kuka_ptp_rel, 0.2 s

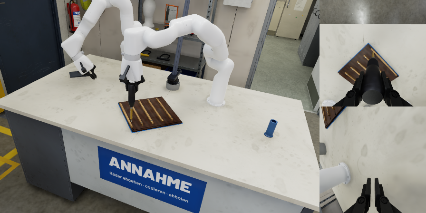R joints 73 -6 -124 141 6 69 -87, 250 -506 79, -21 54 -81, 48 -67 -57, 8. L joints 32 35 10 66 -6 80 41, 563 -57 247, 1 1 -100, 0 -100 -1, 35. Camera 1533 415 805, -81 -26 -52, -35 93 7

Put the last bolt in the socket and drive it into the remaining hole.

R: PTP_REL {A1 -1.99, A2 0.23, A3 -1.92, A4 -1.49, A5 -6.62, A6 -1.14, A7 8.63}
R: GRIP(9.0)
L: PTP_REL {A1 -0.21, A2 0.26, A3 -0.07, A4 -0.44, A5 0.01, A6 0.16, A7 -0.31}
L: GRIP(0.0)
